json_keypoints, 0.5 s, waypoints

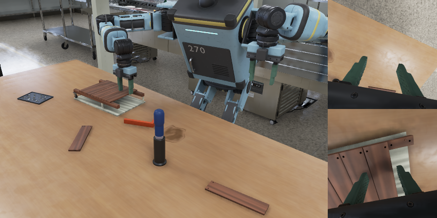R 457 -236 70, 1 0 -100, 4 100 0, 57. L 439 391 253, 0 1 -100, 0 100 1, 60. Base. Camera 1426 682 619, -73 -52 -44, -58 81 0
{"right": {"points": [455.9, -235.3, 189.8, 455.4, -274.1, 69.9, 458.7, -197.1, 69.8]}, "left": {"points": [438.8, 390.2, 373.3, 438.9, 431.2, 253.7, 438.9, 351.1, 253.0]}, "base": [0.0, 0.0, 0.000]}

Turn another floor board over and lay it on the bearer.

{"right": {"points": [456.0, -236.5, 193.6, 456.1, -271.4, 73.5, 459.1, -201.4, 73.6]}, "base": [0.0, -0.1, 0.000]}
